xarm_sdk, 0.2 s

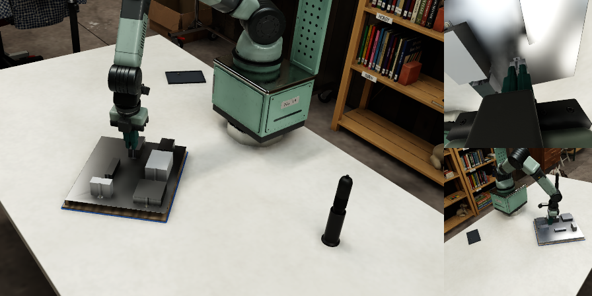R 443 -48 846, -11 -10 -99, 64 -77 1, 6. Camera 1040 1033 1687, -54 -62 -57, -78 62 7
arm.set_servo_cartesian([443.0, -48.0, 845.7, 179.6, 8.5, 39.7])
arm.set_gripper_position(55)

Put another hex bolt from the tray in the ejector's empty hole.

arm.set_servo_cartesian([448.4, -40.5, 824.0, 180.0, 9.5, 44.3])
arm.set_gripper_position(34)
